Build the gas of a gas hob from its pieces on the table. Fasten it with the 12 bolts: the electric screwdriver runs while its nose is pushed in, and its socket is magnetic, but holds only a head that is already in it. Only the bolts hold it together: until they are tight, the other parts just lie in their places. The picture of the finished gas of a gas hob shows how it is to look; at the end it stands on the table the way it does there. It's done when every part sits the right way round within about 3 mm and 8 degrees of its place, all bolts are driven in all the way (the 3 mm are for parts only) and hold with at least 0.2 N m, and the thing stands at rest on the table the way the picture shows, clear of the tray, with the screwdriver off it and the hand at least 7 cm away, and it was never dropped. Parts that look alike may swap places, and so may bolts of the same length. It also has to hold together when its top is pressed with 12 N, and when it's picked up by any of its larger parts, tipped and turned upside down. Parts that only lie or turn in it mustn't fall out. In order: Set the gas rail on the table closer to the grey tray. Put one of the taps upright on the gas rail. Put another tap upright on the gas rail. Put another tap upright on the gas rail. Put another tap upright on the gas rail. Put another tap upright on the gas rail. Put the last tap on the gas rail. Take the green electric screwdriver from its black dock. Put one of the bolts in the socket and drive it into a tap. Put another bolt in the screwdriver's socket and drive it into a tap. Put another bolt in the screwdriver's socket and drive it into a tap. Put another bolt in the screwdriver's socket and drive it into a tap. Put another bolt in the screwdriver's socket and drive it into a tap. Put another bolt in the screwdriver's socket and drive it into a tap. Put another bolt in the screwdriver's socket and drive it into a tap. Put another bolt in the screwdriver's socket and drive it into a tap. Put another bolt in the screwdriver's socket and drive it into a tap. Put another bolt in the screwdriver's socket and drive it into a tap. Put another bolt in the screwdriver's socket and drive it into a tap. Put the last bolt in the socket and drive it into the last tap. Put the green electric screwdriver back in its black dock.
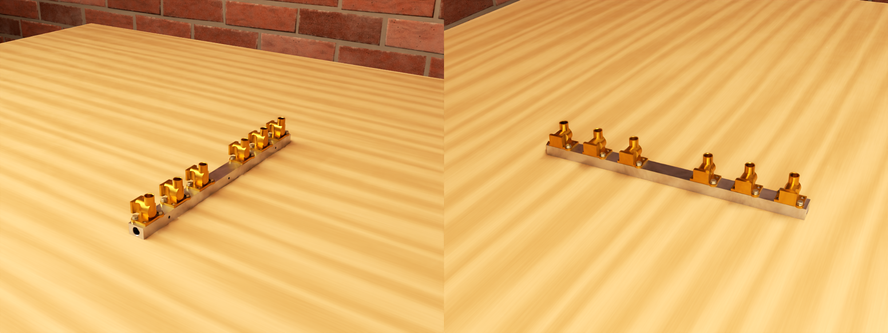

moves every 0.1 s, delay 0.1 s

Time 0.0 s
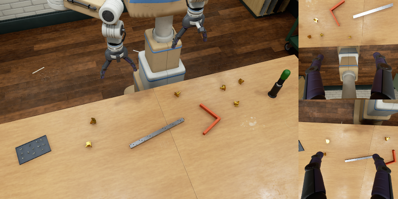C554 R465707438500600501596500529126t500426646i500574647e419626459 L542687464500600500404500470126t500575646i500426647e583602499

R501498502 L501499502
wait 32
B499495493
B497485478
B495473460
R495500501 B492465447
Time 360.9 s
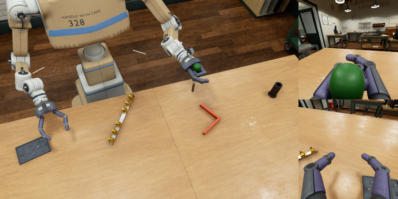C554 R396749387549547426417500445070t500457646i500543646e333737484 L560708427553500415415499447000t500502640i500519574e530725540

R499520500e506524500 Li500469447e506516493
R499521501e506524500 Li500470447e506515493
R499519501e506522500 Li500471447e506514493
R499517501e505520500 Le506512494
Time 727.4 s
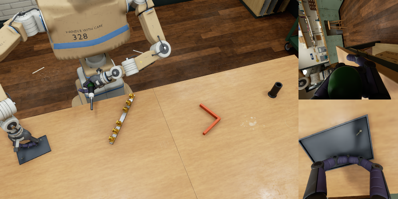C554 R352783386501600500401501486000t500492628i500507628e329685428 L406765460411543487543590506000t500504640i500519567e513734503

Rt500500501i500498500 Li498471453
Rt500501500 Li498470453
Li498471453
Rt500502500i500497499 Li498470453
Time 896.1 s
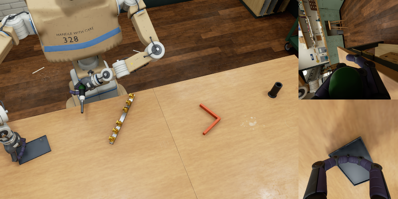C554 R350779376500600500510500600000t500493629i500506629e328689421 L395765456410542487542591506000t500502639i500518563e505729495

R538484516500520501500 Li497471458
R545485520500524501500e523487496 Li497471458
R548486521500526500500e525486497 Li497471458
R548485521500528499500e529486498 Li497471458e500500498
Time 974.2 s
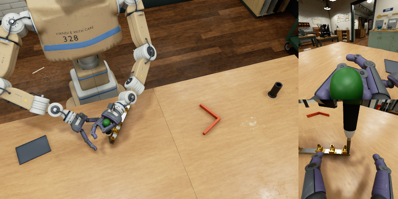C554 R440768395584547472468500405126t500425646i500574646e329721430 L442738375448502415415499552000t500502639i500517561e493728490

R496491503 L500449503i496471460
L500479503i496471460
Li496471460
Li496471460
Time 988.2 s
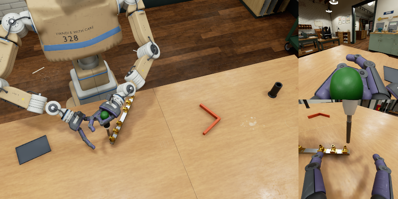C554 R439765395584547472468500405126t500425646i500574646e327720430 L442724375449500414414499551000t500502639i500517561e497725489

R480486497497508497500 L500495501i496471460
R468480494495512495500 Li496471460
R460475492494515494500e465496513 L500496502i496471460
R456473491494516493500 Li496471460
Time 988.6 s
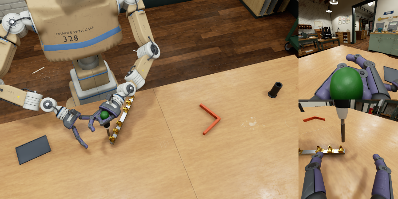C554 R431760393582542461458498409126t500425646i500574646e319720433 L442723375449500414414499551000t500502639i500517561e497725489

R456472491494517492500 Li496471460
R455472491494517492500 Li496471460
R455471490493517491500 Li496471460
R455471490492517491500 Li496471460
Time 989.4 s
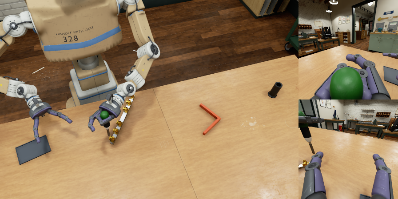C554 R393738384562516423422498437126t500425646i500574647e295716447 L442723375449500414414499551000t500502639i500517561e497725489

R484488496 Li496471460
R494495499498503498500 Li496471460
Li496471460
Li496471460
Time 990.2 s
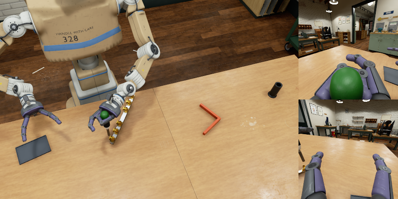C554 R385734382554508416416500446126t500425646i500574647e293716449 L442723375449500414414499551000t500502639i500517561e497725489

Li496471460 B501515498
Li496471460 B502523497
Li496471460 B502530497
Li496471460 B502538496
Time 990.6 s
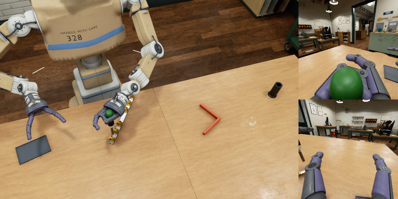C554 R391734385554508416416500446126t500425646i500574647e299717451 L448723377448500415415499552000t500502639i500517561e503725490

Li496471460 B503545495
Li496471460 B504551494
Li496471460 B504557494
Li496471460 B504562493
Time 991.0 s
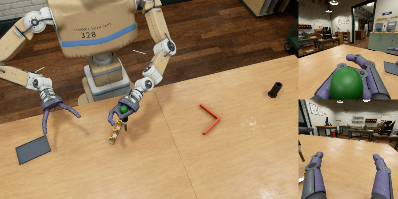C554 R407734391553508415415500447126t500425646i500574647e314717459 L464723383447500415415499553000t500502639i500517561e519725495

Li496471460 B504565493
Li496471460 B505570492
Li496471460 B505574492
Li496471460 B505574492
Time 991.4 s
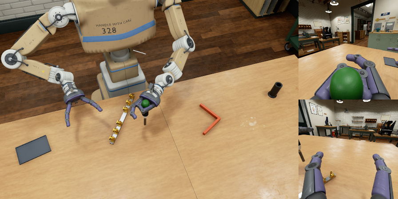C554 R430734400551508414414500449126t500425646i500574647e338717469 L487723390445500417417499555000t500502639i500517561e544725501

Li496471460 B505574492
Li496471460 B506576491
Li496471460 B506575491
Li496471460 B505574492
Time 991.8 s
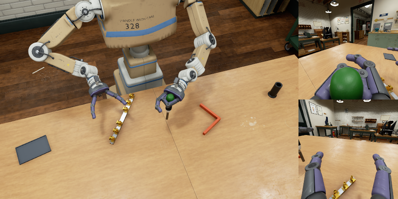C554 R456734409549508413413500451126t500425646i500574647e366716481 L513723398443500418418499557000t500502639i500517561e572725507

Li496471460 B504571492
Li496471460 B504568492
Li496471460 B505564493
Li496471460 B504560494
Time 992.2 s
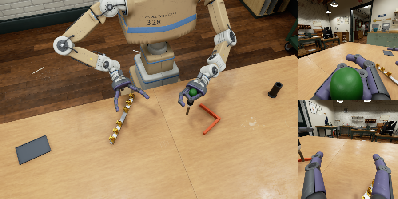C554 R481734418546508412412500453126t500425646i500574647e393716491 L537723405441500419419499559000t500502639i500517561e599725513

Li496471460 B504553494
Li496471460 B503549494
Li496471460 B503542495
Li496471460 B502534496
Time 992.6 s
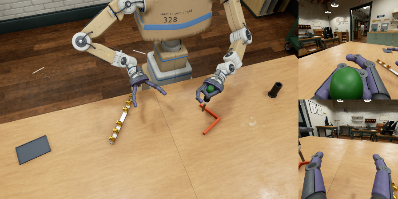C554 R500734423545508411411500455126t500425646i500574647e414716499 L556723410440500420420499560000t500502639i500517561e621725517

Li496471460 B502527497
Li496471460 B501519498
Li496471460 B501511499
Li496471460
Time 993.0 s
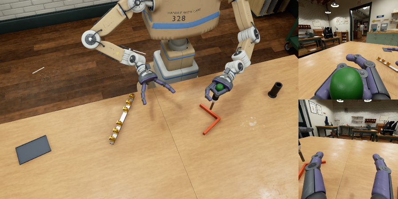C554 R509734426544508411410500456126t500425646i500574647e425716502 L565723412439500421421499561000t500502639i500517561e632725519

Li496471460
Li496471460
Li496471460
Li496471460
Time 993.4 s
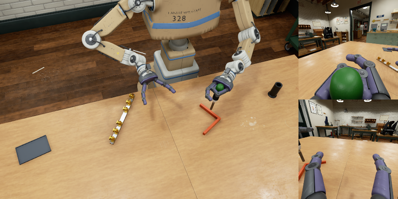C554 R509734426544508411410500456126t500425646i500574647e426716503 L565723412439500421421499561000t500502639i500517561e633725519

Li496471460
Li496471460
Li496471460
Li496471460
Li496471460
Li496471460
Li496471460
Li496471460
L502498502i496471460
L508497504500499500500i496471460
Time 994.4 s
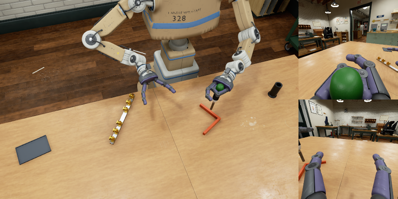C554 R509734426544508411410500456126t500425646i500574647e426716503 L565723412439500421421499561000t500502639i500517561e633725519

L517495507500498500500i496471460
L530493512500497499500i496471460
L541491516500496499500i496471460
L549490519500495500500i496471460
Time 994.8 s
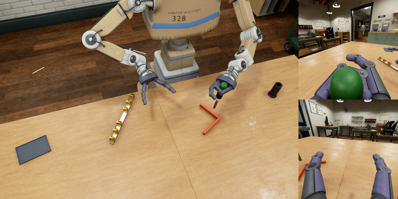C554 R509734426544508411410500455126t500425646i500574647e426716503 L572722414441500419419499559000t500502639i500517561e638727522

L551490519500494500500i496471460e535502523
L552490519500494500500i496471460
L553490519500494500500i496471460
L553490519500495500500i496471460e532496525
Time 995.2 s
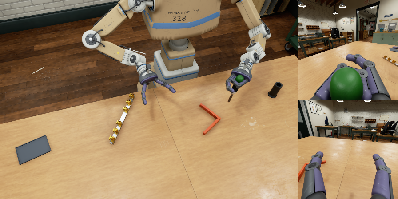C554 R509734426544508411410500455126t500425646i500574647e426716503 L592718421448500414414499552000t500502639i500517561e653729531

L552490518500495500500i496471460
L553490518500494500500i496471460
L551489518499494500500i496471460e525491526
L552490518500495499500i496471460
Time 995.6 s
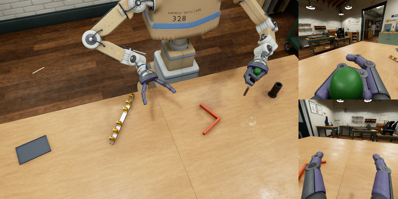C554 R509734426544508411410500455126t500425646i500574647e426716503 L614715428455499411411499545000t500502639i500517561e665727542

L551491518500495499500i496471460
L552491519500494500500i496471460
L552490519500494500500i496471460
L551490518500494500500i496471460e517485526
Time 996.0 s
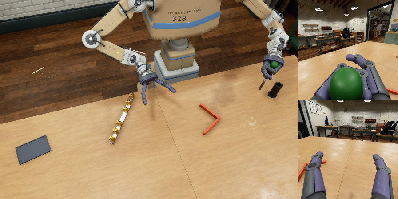C554 R509734426544508411410500455126t500425646i500574647e426716503 L636712435463499407407500537000t500502639i500517561e675723554

L551490518500494500500i496471460
L548493518500494500500i496471460
L544495516500495499500i496471460
L530503511500497499500i496471460
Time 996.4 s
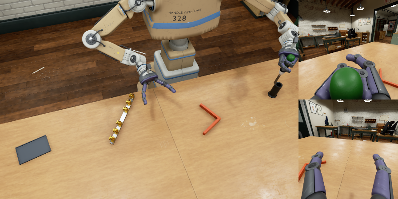C554 R509734426544508411410500455126t500425646i500574647e426716503 L657709442471498404404500529000t500502639i500517561e681717565

L518508507500498500500i496471460
L508510504i496471460
L502508502i496471460
L499504501i496471460
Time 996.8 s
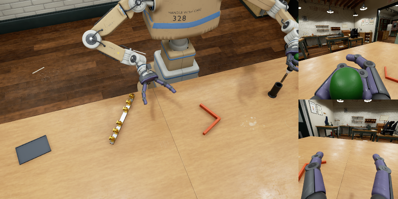C554 R509734426544508411410500455126t500425646i500574647e426716503 L667712445474498404404500526000t500502639i500517561e682717570

Li496471460
Li496471460
Li496471460
L499498501i496471460
Li496471460
Li496471460
Li496471460
Li496471460
Li496471460
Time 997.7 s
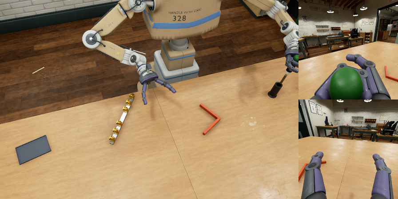C554 R509734426544508411410500456126t500425646i500574647e426716503 L667713445474497404404500526000t500502639i500517561e682718570

Li496471460
Li496471460
Li496471460
Li496471460
Li496471460
Li496471460
Li496471460
Li496471460
Li496471460
Li496471460
Li496471460
Li496471460
Li496471460
Li496471460
Li496471460
Li496471460
Li496471460
Li496471460
Li496471460
Li496471460
Li496471460
Li496471460
L500499502i496471460
L500501504i496471460
L501504506i496471460
L501506506i496471460
L501508505i496471460
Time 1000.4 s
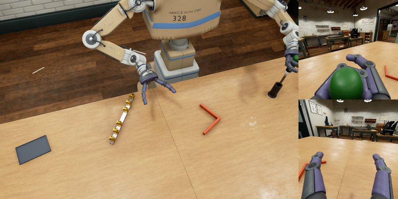C554 R509734426544508411410500455126t500425646i500574647e426716503 L667715446474498404403500526000t500502639i500517561e682718571

L500510504i496471460
L499516503i496471460e498504500
L499521502i496471460
L499526501i496471460
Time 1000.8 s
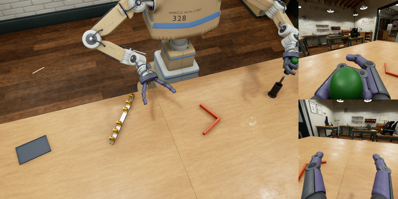C554 R509734426544508411410500456126t500425646i500574647e426716503 L667721447474498404404500526000t500502639i500517561e682719572

L499530501i496471460
L499528501i496471460
L499524501i496471460
L499515501501499500500i496471460
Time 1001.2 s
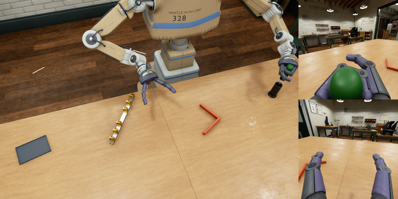C554 R509734426544508411410500455126t500425646i500574647e426716503 L667733447474497404404500526000t500502639i500517561e679724572

L499508501i496471460
Li496471460
Li496471460
Li496471460
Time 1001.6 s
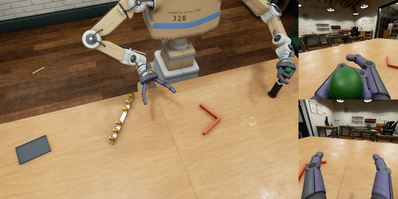C554 R509734426544508411410500456126t500425646i500574647e426716503 L667737447474498403403500526000t500502639i500517561e677727571

Li496471460
Li496471460
Li496471460
L500500501i496471460
L500502501i496471460
L499503501i496471460
L499504501i496471460
L499498501i496471460
